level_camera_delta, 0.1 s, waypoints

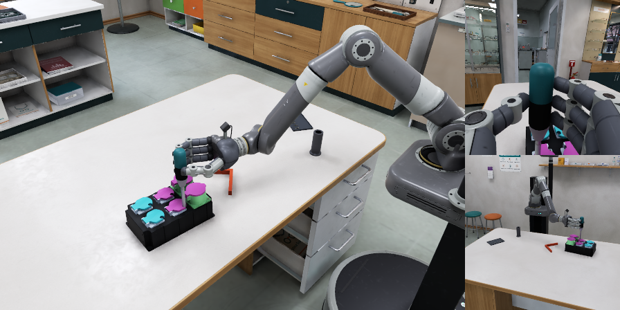R -136 676 920, -86 0 -50, -50 0 86, 29, tips 0 -30 176, 30 23 177, 0 23 178, -30 23 177. Base. Camera 915, 1 57 82, 100 -1 0

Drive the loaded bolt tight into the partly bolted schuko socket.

R502499497500500500486t500524492i500487495m500486495r500487495
